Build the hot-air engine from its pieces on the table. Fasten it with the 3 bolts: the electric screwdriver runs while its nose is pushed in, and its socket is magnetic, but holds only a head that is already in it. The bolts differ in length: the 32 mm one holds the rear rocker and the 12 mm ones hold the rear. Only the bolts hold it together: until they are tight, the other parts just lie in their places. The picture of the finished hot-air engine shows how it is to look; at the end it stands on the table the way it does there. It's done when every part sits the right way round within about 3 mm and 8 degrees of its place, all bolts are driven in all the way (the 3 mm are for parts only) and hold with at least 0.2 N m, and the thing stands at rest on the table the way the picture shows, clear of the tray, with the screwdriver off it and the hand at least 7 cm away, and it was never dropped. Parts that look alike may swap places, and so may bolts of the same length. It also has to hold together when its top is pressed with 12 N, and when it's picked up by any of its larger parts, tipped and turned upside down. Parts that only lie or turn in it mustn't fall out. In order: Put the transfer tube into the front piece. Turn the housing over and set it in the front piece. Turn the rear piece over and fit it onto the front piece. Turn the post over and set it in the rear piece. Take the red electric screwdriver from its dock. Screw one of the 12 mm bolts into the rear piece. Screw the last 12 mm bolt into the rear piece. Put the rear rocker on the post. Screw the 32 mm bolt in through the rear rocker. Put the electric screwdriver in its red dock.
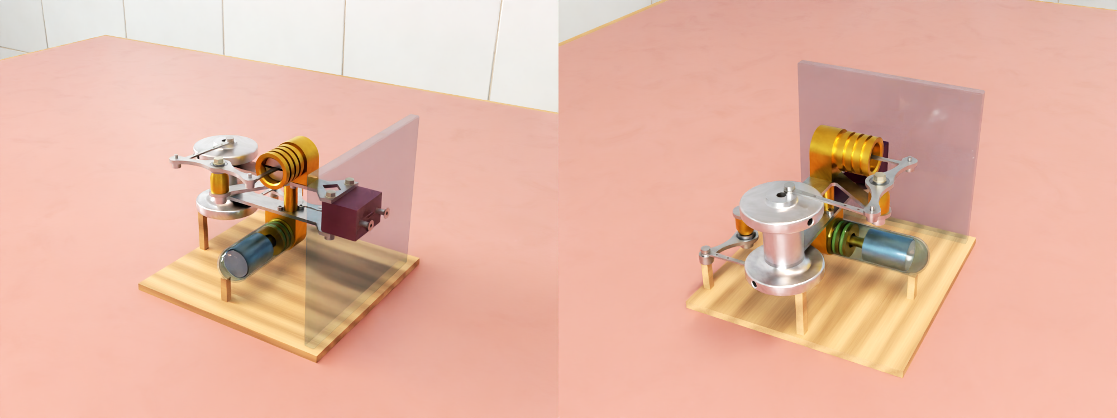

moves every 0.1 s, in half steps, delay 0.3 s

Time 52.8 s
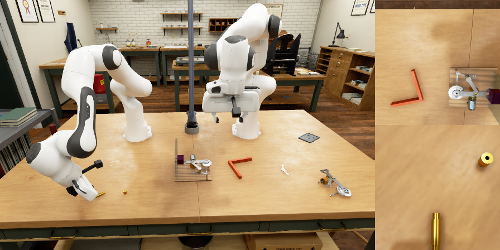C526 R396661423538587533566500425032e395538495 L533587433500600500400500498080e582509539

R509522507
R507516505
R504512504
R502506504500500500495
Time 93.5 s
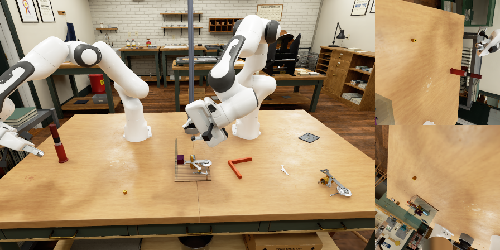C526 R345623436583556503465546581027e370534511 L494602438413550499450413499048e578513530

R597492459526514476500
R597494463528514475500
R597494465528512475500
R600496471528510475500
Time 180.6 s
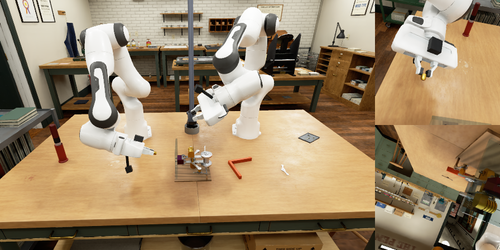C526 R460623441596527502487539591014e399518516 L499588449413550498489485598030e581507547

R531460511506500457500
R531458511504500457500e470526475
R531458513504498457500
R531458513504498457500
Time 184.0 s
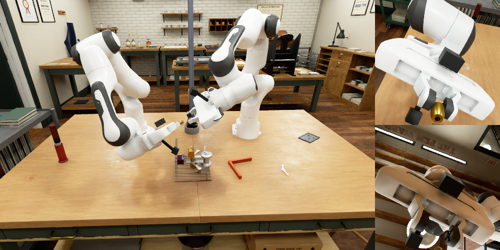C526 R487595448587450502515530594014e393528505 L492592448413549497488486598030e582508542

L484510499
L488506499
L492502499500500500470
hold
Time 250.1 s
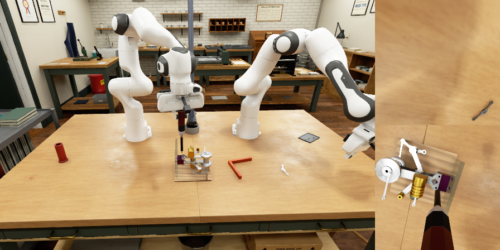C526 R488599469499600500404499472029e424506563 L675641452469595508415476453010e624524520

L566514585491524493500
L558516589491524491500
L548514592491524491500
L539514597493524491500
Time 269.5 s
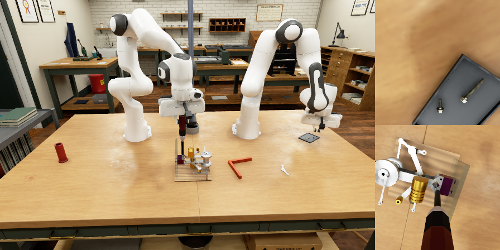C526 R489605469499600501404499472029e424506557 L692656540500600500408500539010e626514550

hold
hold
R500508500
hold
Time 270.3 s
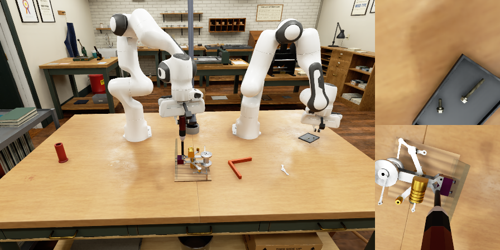C526 R489605469499600500404499472029e424506557 L692656540500600500408500539010e626514550

R500508502
R500510502
hold
hold
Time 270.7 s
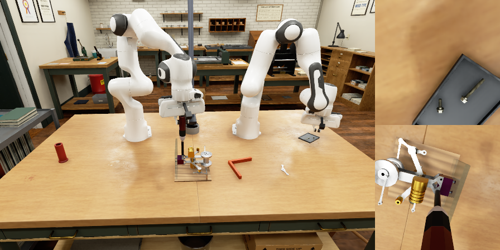C526 R489605469499600500404499472029e424506557 L692656540500600500408500539010e626514550

hold
R498508500
hold
hold
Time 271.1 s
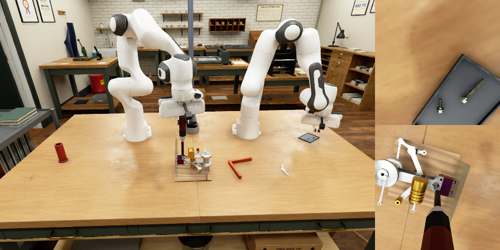C526 R489606469499600500404499472029e424506557 L692656540500600500408500539010e626514550

R500508502
hold
hold
R500510500
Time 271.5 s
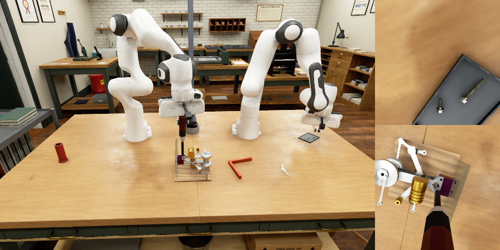C526 R489606469499600500404499472029e424506557 L692656540500600500408500539010e626514550

hold
hold
hold
hold
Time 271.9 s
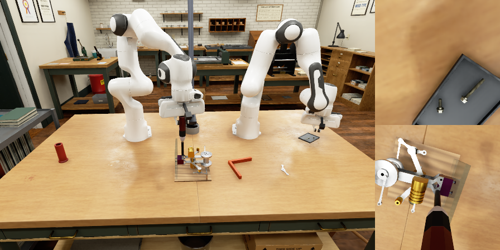C526 R489606469499600500404499472029e424506556 L692656540500600500408500539010e626514550

hold
hold
hold
hold
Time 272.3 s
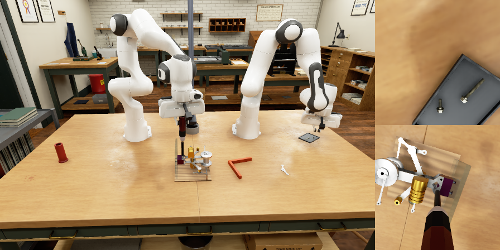C526 R489606469499600500404499472029e424506556 L692656540500600500408500539010e626514550

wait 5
Re489498487
R500504500
R498498500
R500488502
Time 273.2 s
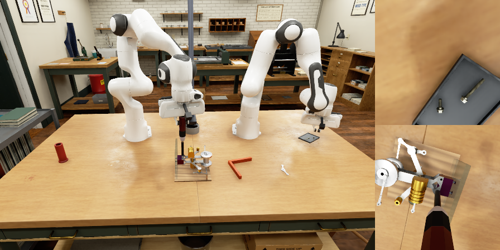C526 R489606469499600500404499472029e423506556 L692656540500600500408500539010e626514550

R500482500
R500474500
R500468500
R500474500
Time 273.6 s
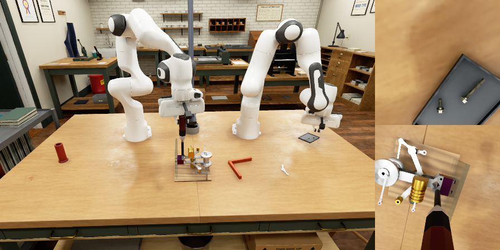C526 R489604469499600500404499472029e422506556 L692656540500600500408500539010e626514550

R500484500
hold
hold
hold
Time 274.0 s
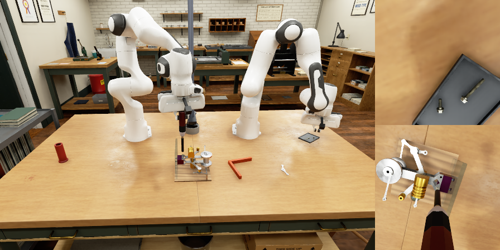C526 R489599469499600500404499472029e421506559 L692656540500600500408500539010e626514550

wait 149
L500504502500500500504
L501516506
L501528510
L501534512
L501534512
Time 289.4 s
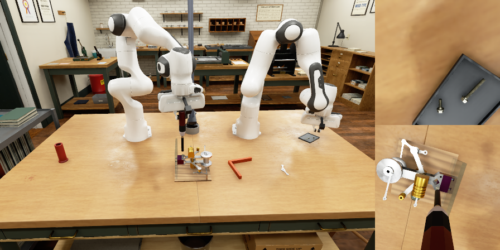C526 R489599469499600500404499472029e421506559 L692657541500600500408500539014e627514549

L501530512
L501526508
L502524504
L500522500502500500500
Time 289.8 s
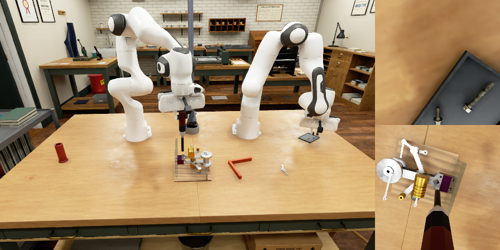C526 R489599469499600500404499472029e421506559 L692664543500600500408500539014e634518548

L500516500
L500508500500500500497
hold
hold
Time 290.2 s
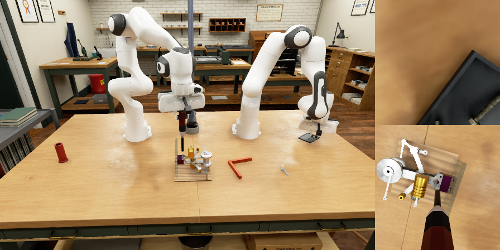C526 R489599469499600500404499472029e421506559 L692668544500600500408500539014e638521547

L500500500500500500497
L500500500
hold
hold
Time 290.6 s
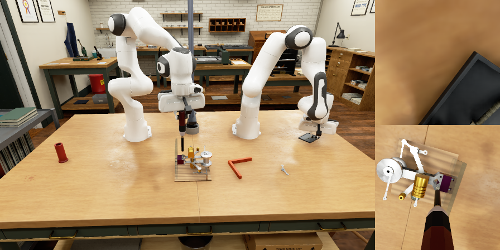C526 R489599469499600500404499472029e421506559 L692669544500600500408500539008e638521548

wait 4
Le504498520
hold
L500500502500502500500
L500500500500510500500
L500500504500518500500
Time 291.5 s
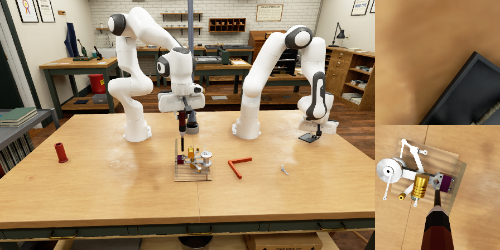C526 R489599469499600500404499472029e421506559 L692669544500600500408500538008e639521550

L500500504500526500500
L501500506500532500500
L501500506500536500500
L501500506500536500500
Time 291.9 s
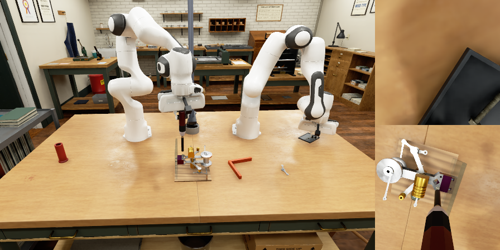C526 R489599469499600500404499472029e421506559 L692669544500600500413500549008e639521551

L500500504500534500500
L500500504500528500500
L500500502498522500500
L500500502498516500500
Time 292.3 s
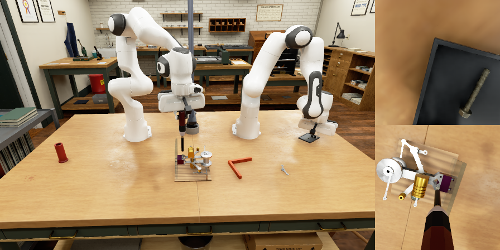C526 R489599469499600500404499472029e421506559 L693669545500600501429499570008e639521553

L500500502500510500500
L500500502500506500500
L500500500500502500505
hold
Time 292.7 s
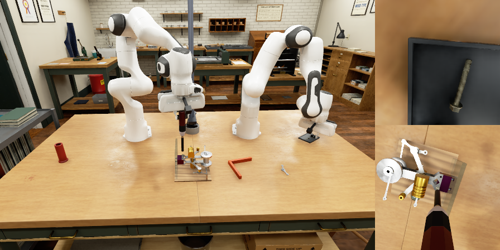C526 R489599469499600500404499472029e421506559 L693669546500600500438500579008e640521555

hold
hold
hold
hold
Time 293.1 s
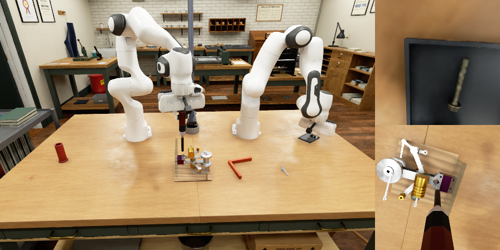C526 R489599469499600500404499472029e421506559 L693669546500600500439500579013e640521555

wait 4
Le504500522
hold
hold
L500492498
L498482500500500500496
L496472496
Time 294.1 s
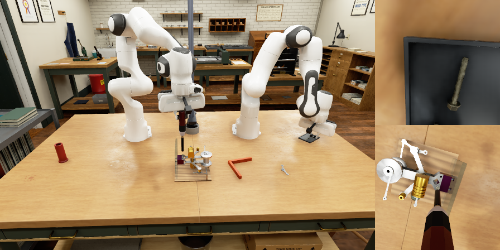C526 R489599469499600500404499472029e421506559 L693669546500600500439500579013e640521557

L489472493
L489474491498500500500
L487482491
L492488495
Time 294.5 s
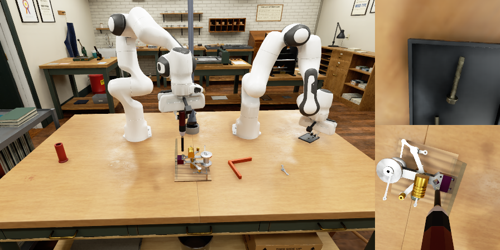C526 R489599469499600500404499472029e421506559 L692665545500600500439500579009e635518558

hold
hold
hold
hold
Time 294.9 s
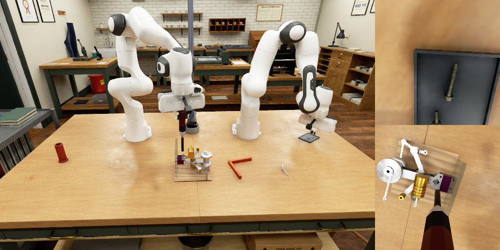C526 R489599469499600500404499472029e421506559 L690661544500600500439500579009e632516558

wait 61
L500504500
L500516498
L500526498
L500528498
L502524502502500500500
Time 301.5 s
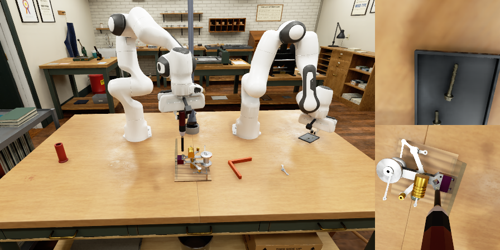C526 R489599469499600500404499472029e421506559 L690662544500600500439500579009e633516558

L500522500
L498518500
L500512500
L500506500500500500497
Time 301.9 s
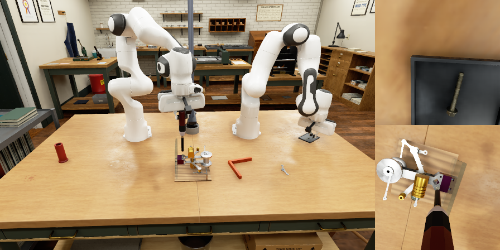C526 R489599469499600500404499472029e421506559 L690667544500600500439499579009e638520557

hold
L500500500
L502500500500500500497
hold
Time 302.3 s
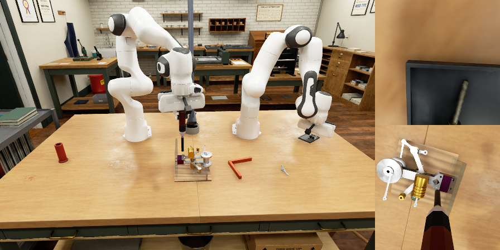C526 R489599469499600500404499472029e421506559 L690669544499600501439499579005e640521556

L500500500
L500500500500500500504
hold
L500500500
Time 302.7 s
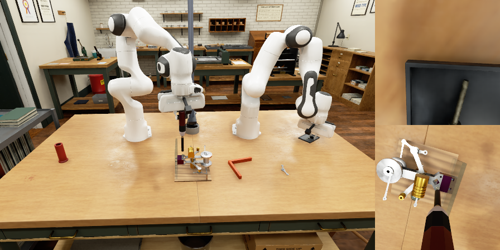C526 R489599469499600500404499472029e421506559 L690669544499600501439499579002e640521556

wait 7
Le503500514
hold
hold
L500500500498500500500
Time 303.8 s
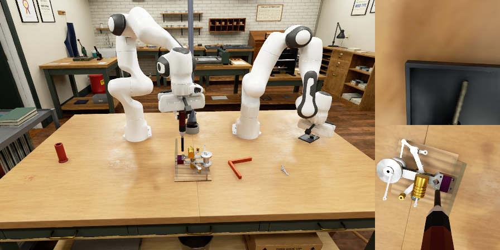C526 R489599469499600500404499472029e421506559 L690669544499600501439499579003e640521557

hold
hold
hold
hold
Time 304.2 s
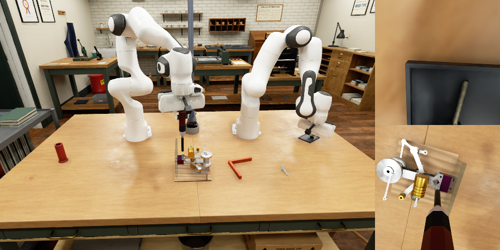C526 R489599469499600500404499472029e421506559 L690669544499600500439499579003e640521558

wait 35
L500500500500500500490
R500484500 L500484498
R500468498 L500466496500498500500
R515460487501502492500 L514460475502490502500
R534468475503506484500 L529472445505480506500
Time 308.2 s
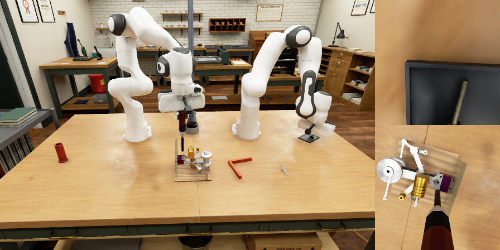C526 R489599469499600500404499472029e421506559 L690669544499600500439499579003e639520558

R555482461502510476500 L545480418505474508500
R568494452501512470500 L552484409505470508500
R573500445503514466500 L550488403505468508500
R573502441505514463500 L543490400505468508500
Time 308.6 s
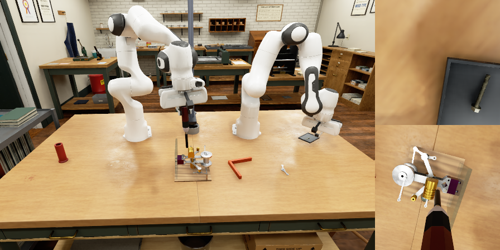C526 R495592464509600501403509476029e422506556 L695662534496600502429496571002e636518555

R571502442505514463500 L531490397505468508500
R571502444505514465500 L517492396507468507500
R570500448505512465500 L505492395507468507500
R566500452505510467500 L495488396507468507500
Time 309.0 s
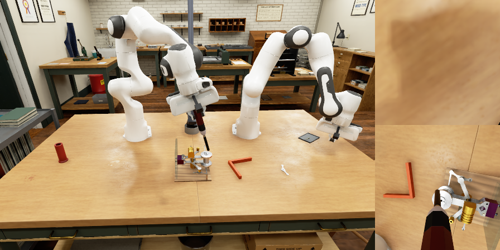C526 R510593453533594502407533486029e425508542 L704660513489599505415488552002e640522546

R554498457506510471500 L485484395508468505500
R545498464504508478500 L473484396508470505500
R534498473503506484500 L463484399508472505500
R524500482501504488500 L457486403509470507500
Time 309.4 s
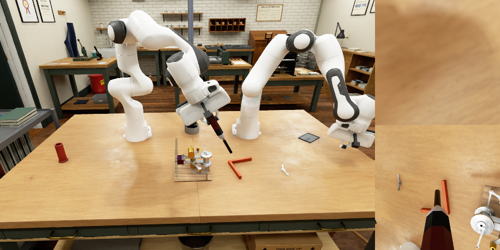C526 R524593442555584503416555496029e429512531 L702657489482598508405481526002e641526537

R513498491 L448486406509470507500
R504498498500502496500 L442488413510470505500
R500498500 L435488417510472505500
L429488418510472505500
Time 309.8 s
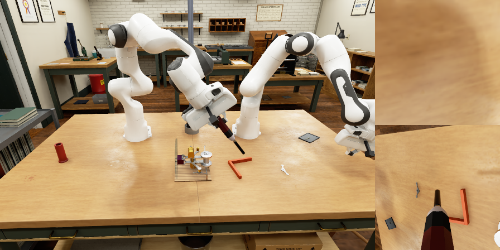C526 R529593438560580502420560498029e430514526 L693654469476596510403475503002e639529529

L427486422510472505500
R500498500 L423486424512472505500
L420488433515472507500
L416490437515472507500
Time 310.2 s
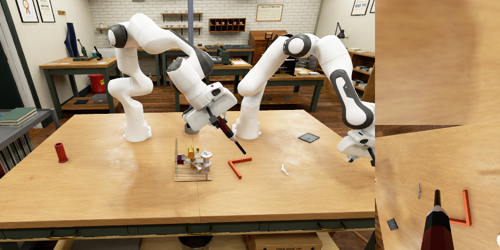C526 R529593438561580501420561498029e430514526 L680652454471595512405473483002e635530522

L413490443512470505500
L409488448512472505500
L406488454514472505500
L400488461516472505500
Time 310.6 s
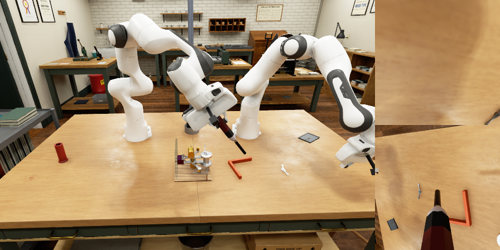C526 R529593438561580501420561498029e430514526 L662649441464592515412473460002e630531516

L397488465516472505500
L395486471516474503500
L393488475516474505500
L394488477516474505500e475492494
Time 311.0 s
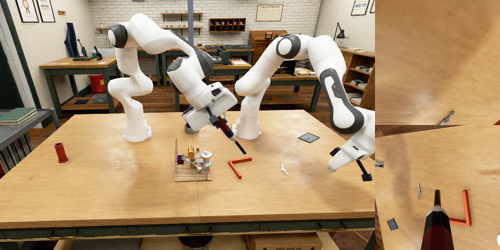C526 R529593438561580501420561498029e430514526 L642647433459589517424476440002e623530513

L394490485516474505500
L393490491516474503500
L393486497518474502500
L392486505520474504500
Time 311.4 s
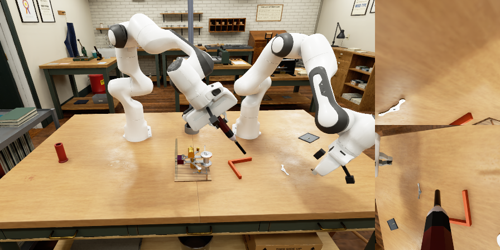C526 R529593438561580501420561498029e430514526 L617644428452586520440485422002e617528511

L393486511520474504500
L393488519520476502500
L396486523520476502500
L400488529520476502500
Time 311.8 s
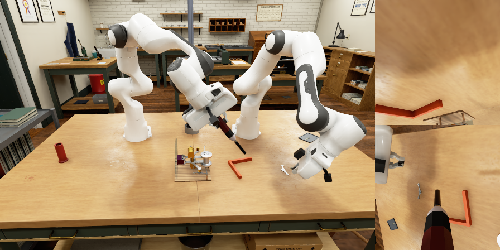C526 R529593438561580502420561498029e430514526 L597642429448582522455495411002e610525512

L404490531518476502500
L408490532518478502500
L422488527516482503500
L436482522512488503500
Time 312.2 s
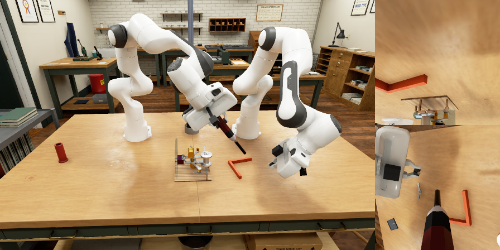C526 R529593438561580502420561498029e430514526 L574639436442578524473509404002e604521514

L455478512506494501500
L472478504
L488484499
L494494501
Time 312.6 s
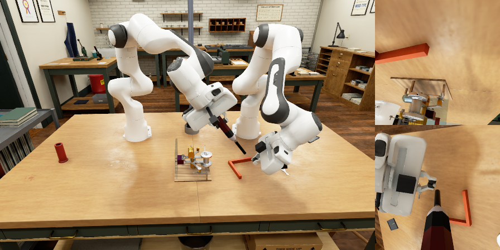C526 R529593438561580502420561498029e430514526 L562636440440576525481516403002e599519517

hold
hold
L500500500500498500500
hold
hold
